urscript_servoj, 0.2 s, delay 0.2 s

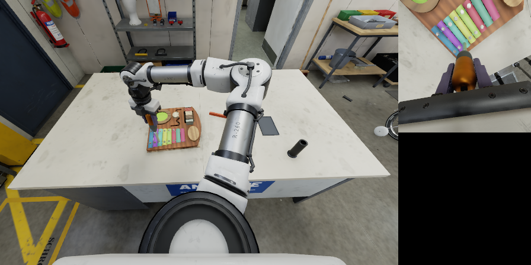R joints 27 106 -96 104 -76 80 95, 687 213 197, -1 0 -100, -33 -94 0, 34. Torso joints 659. Base. Head 0 52. Camera 245 0 683, 62 0 -79, 0 -100 0
servoj([0.4635, 1.8419, -1.6795, 1.8148, -1.3180, 1.4005, 1.6540])
rq_move(176)
set_torso([0.659])
set_base([0.000, 0.000, 0.0000])
set_head([-0.0006, 0.9070])

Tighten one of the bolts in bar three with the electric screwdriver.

servoj([0.4589, 1.8379, -1.6930, 1.8166, -1.3335, 1.3939, 1.6595])
rq_move(255)
set_base([0.000, 0.000, -0.0001])
set_head([-0.0021, 0.9071])
